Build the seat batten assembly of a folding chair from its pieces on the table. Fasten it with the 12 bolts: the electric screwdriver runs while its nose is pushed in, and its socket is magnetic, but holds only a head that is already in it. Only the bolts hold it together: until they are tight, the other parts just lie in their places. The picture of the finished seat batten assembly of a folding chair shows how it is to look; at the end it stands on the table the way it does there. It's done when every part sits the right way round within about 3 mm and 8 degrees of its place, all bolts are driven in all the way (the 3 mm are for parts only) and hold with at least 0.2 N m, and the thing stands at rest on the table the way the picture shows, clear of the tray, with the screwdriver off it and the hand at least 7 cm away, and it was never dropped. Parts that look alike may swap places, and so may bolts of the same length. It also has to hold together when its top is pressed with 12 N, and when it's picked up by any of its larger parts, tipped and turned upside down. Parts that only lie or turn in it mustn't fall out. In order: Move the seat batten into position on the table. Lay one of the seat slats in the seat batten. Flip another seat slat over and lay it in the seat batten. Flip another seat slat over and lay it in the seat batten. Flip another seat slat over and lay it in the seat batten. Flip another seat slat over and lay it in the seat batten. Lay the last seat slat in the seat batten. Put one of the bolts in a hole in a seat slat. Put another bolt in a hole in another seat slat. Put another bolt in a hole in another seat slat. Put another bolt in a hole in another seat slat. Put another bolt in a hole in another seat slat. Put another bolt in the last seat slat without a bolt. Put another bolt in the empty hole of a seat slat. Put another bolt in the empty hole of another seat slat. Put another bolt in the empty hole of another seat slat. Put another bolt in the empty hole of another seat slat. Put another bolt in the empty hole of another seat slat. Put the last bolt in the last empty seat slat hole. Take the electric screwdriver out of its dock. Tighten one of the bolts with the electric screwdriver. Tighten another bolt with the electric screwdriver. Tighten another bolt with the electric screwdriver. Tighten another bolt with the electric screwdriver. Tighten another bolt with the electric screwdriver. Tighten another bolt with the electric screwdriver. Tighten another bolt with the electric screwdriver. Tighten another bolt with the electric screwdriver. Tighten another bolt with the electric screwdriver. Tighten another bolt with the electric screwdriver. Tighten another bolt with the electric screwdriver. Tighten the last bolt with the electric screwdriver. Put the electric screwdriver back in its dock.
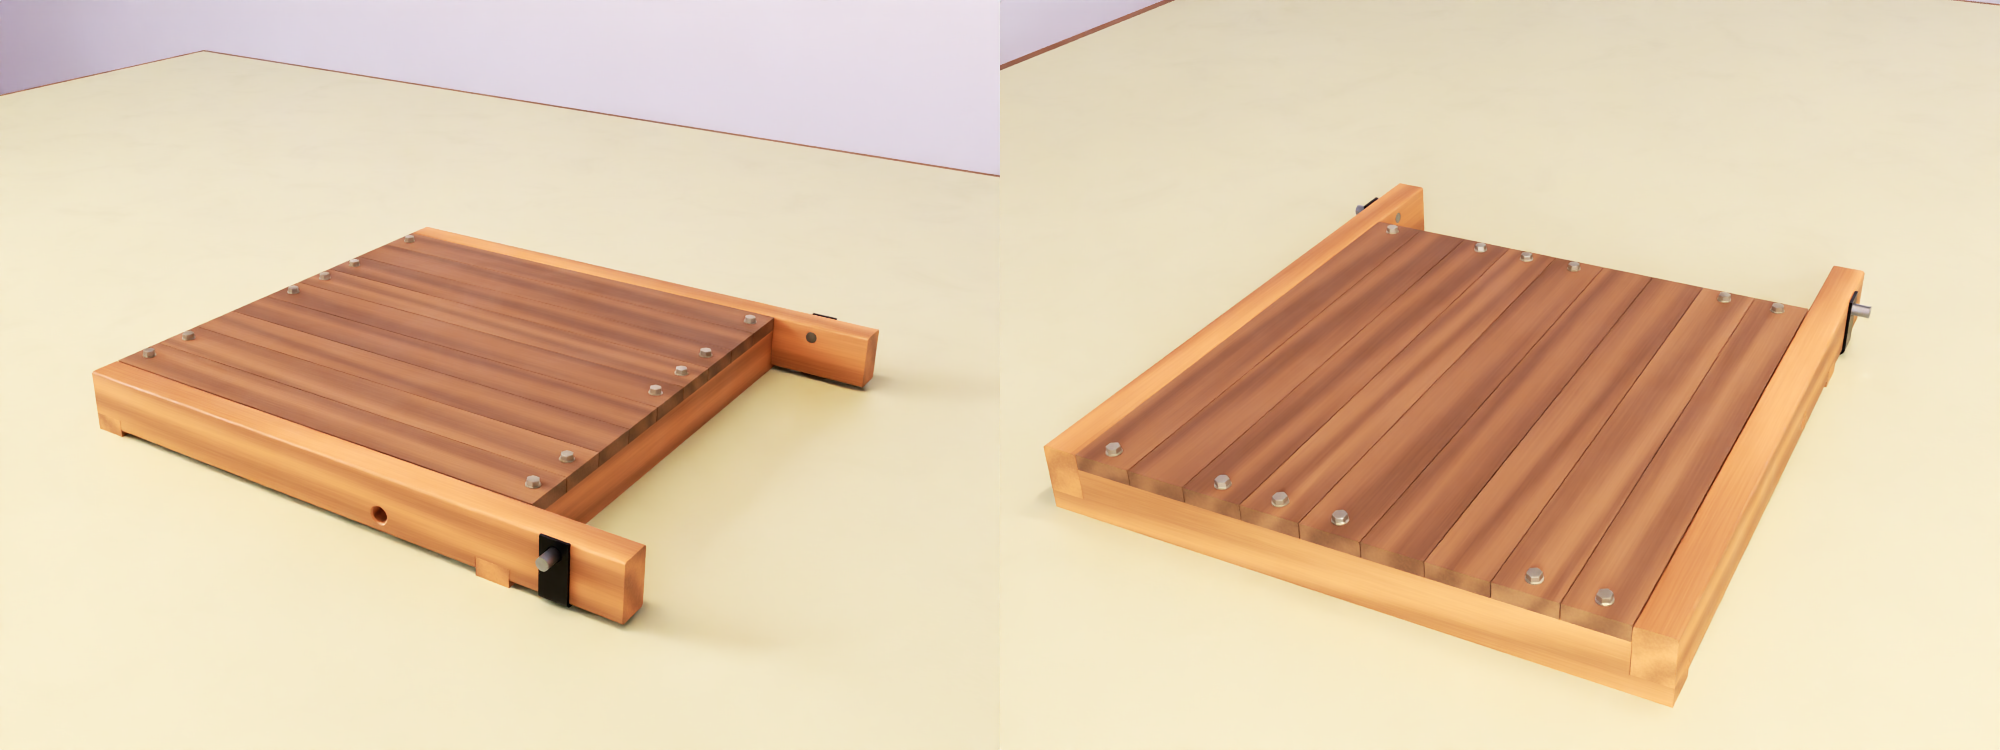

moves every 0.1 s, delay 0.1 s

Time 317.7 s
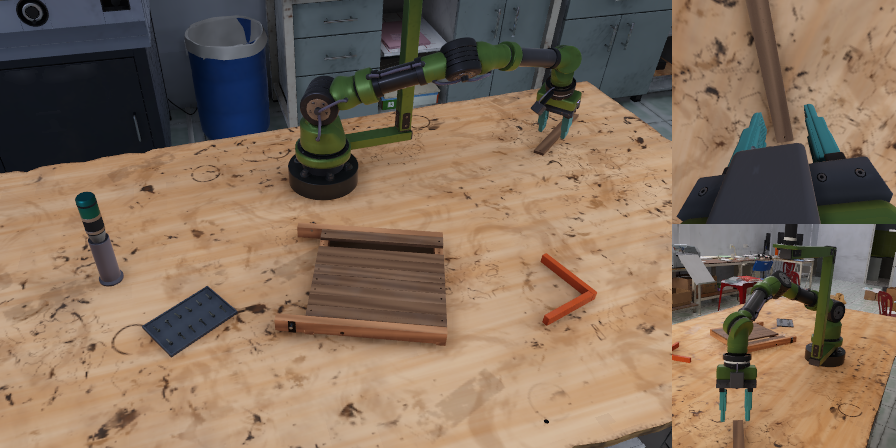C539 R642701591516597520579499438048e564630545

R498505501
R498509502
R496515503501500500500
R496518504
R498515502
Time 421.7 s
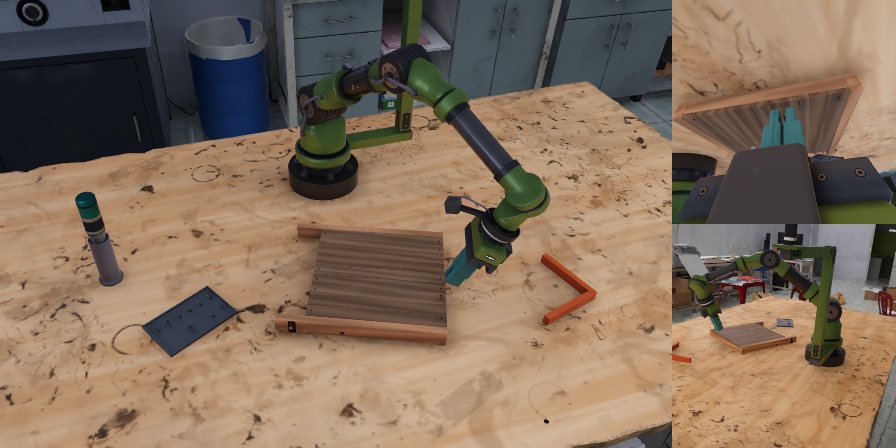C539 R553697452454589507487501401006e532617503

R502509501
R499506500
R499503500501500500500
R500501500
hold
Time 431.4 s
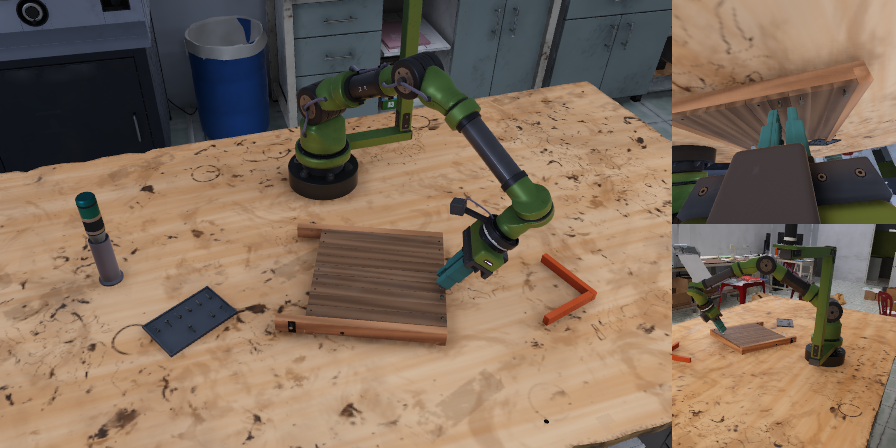C539 R546698453445583508485500401010e534617504

R453498494501508494500
R452500493500508493505
R452501493500508493500
R452501494500508493500
R453501493499508493500
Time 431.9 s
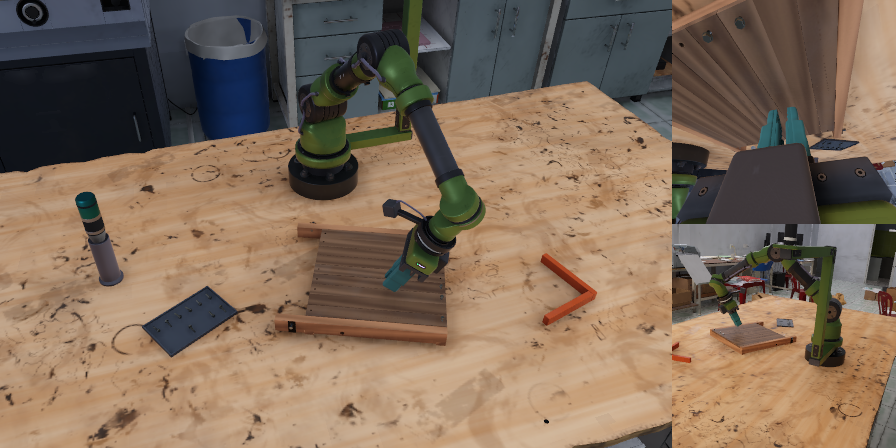C539 R521696449457589515472503404010e518607502

R452501493498509493500
R452502493498509493500
R452502493498508493500
R452501493497508494500
R452500493497509494500
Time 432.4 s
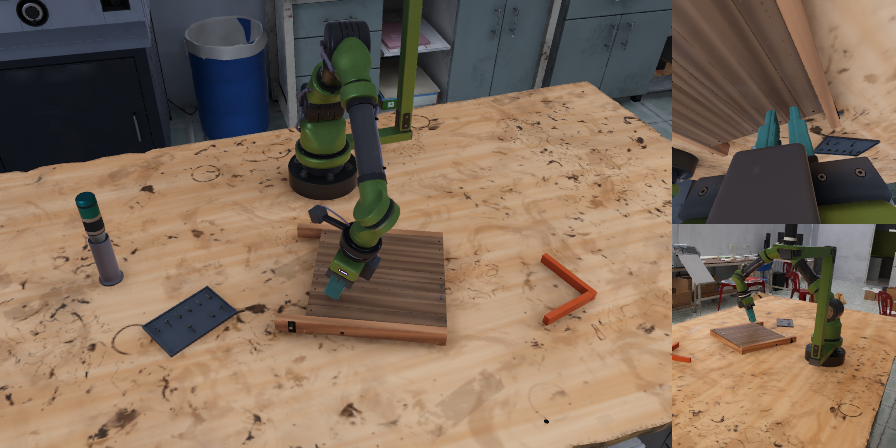C539 R497697446471594518459505409015e502603501

R452500492497509494500
R452501492496508494500
R453502492495508494500
R453501491495508495500
R452501491495508495500
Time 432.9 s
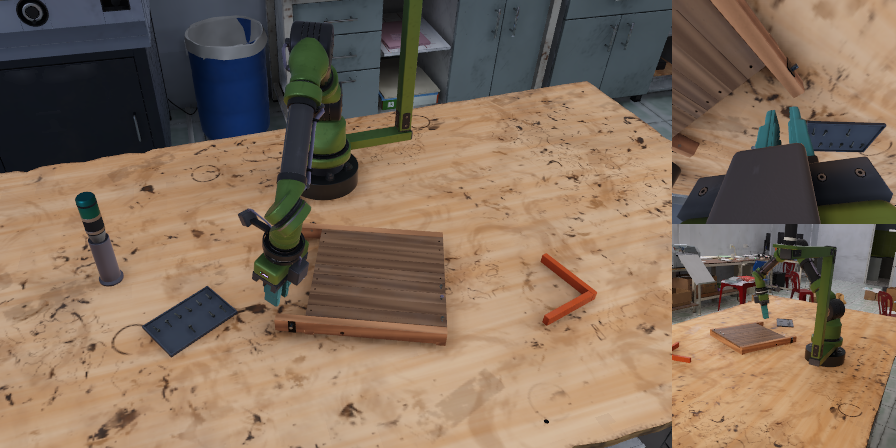C539 R469698442487598515444505417015e487603500

R451501492495508495500
R451502492495508496500
R452502491495507497500
R453503491495506497500
R455505492495506498500
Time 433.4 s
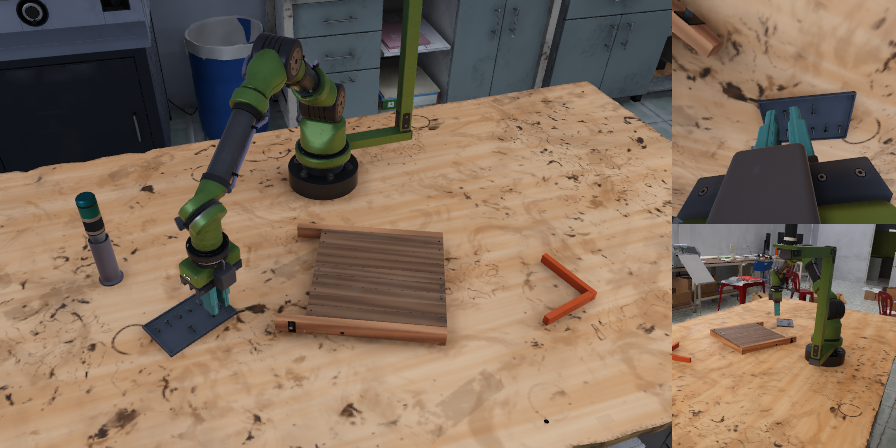C539 R445699438496600508434503425015e472609499

R463509494495505499500
R474513495496504499500
R485514497
R495512499499501500500
R500507500
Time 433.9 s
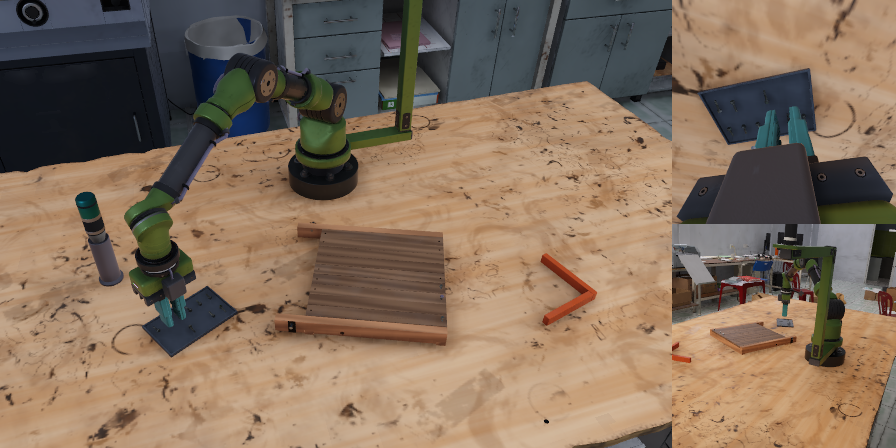C539 R425704435500600500427500431015e461617497

R500503500
hold
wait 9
R500501500500500500497
R498502502500500500507
R495504505
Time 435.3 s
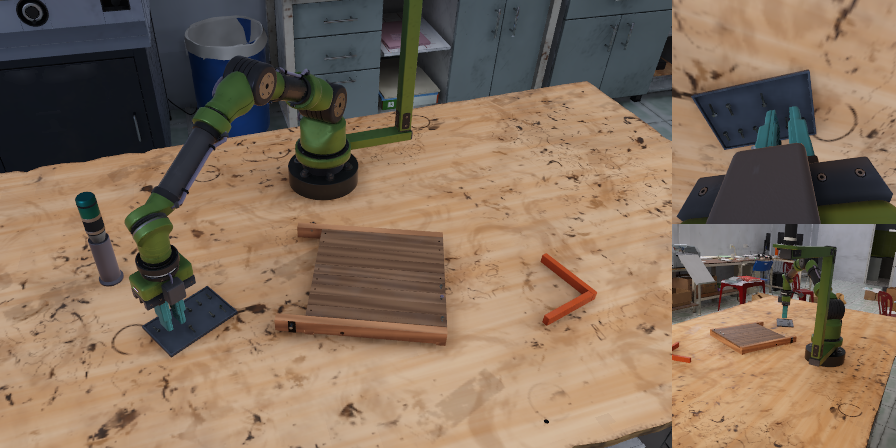C539 R425706435500600500427500432015e461617496

R491506509
R489507511
R492508509
R495508505
R498507502
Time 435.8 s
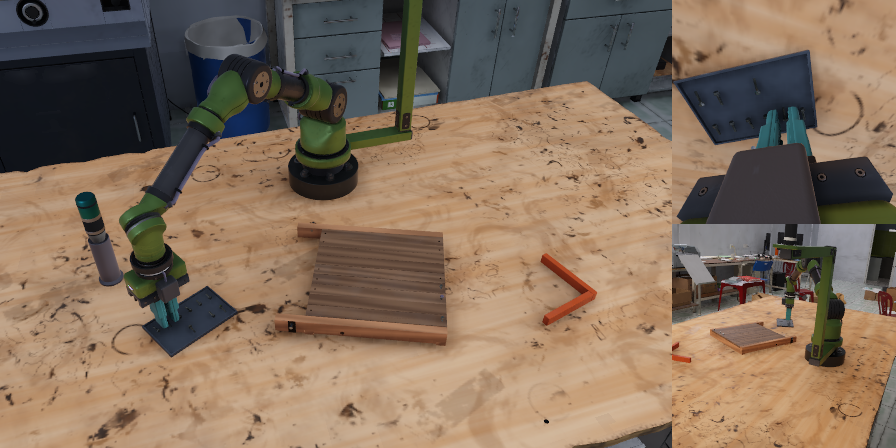C539 R421709439500600500427500432012e459617498

R499505501
R500503500
R500501500501500500488
hold
hold
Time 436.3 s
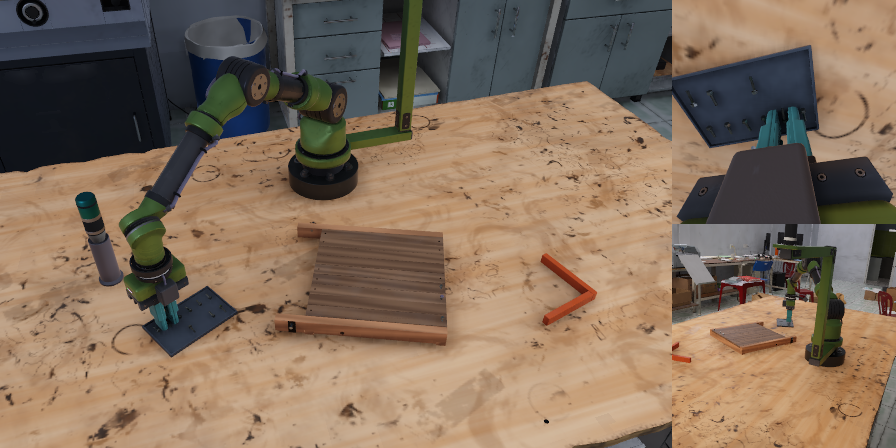C539 R420711440500600500427500432012e458618497

hold
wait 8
R500498500
R500492500
R506486500500499500500
R518481500500497500500
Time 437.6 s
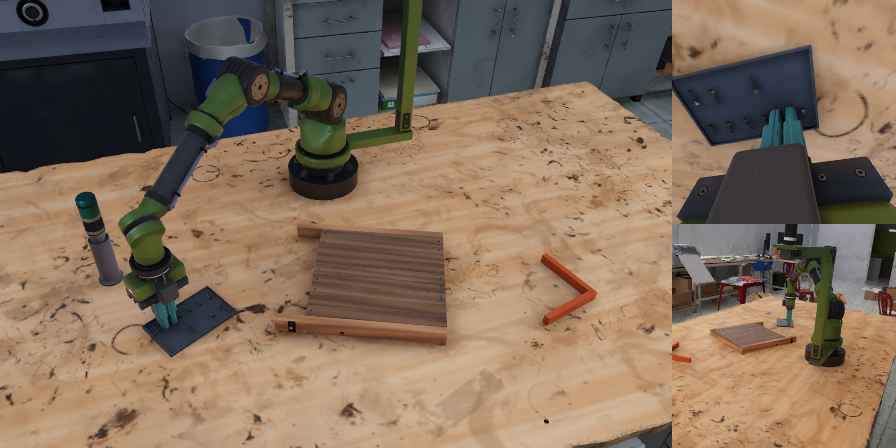C539 R420710440500600501427500432006e458618498

R532482501500495500500
R542486501500493500500
R548491501500492500500
R549494501500492500500
R549496502500492499500
